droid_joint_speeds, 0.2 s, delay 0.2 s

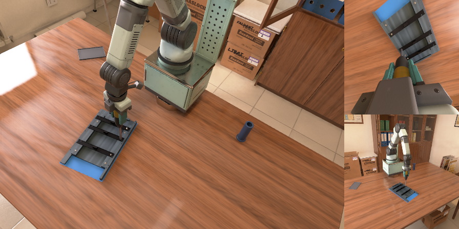R joints -3 28 -2 127 2 25 6, 377 -23 942, 0 0 -100, -13 -99 0, 37. Camera 781 397 1703, -56 -28 -78, -57 81 12

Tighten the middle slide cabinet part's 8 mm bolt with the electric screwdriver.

[0.00, 0.03, 0.00, 0.00, 0.00, -0.03, 0.00, 1.00]
